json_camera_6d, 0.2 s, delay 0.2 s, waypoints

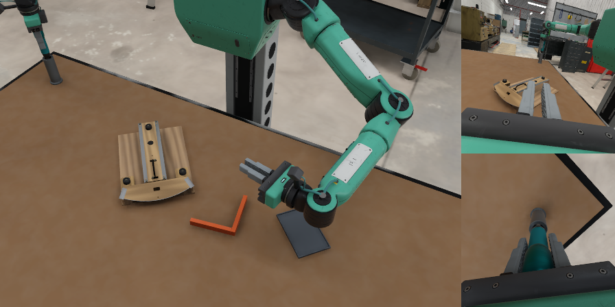R -679 -399 1562, 1 69 73, -37 -67 64, 34. L 40 31 1077, -78 -45 43, 62 -58 53, 12. Base. Camera 1034, 0 -69 -73
{"right": {"position": [-0.679, -0.399, 1.562], "rotation": [-0.927, 0.277, -0.252, -0.374, -0.673, 0.638], "gripper": 0.034}, "left": {"position": [0.040, 0.031, 1.077], "rotation": [-0.013, -0.686, -0.728, 0.622, -0.575, 0.531], "gripper": 0.012}, "base": [0.000, 0.000, 0.000]}

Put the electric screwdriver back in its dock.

{"right": {"position": [-0.679, -0.389, 1.572], "rotation": [-0.927, 0.280, -0.249, -0.375, -0.670, 0.641], "gripper": 0.056}, "left": {"position": [0.041, 0.031, 1.077], "rotation": [0.000, -0.686, -0.728, 0.622, -0.570, 0.537], "gripper": 0.012}, "base": [0.000, -0.001, 0.000]}
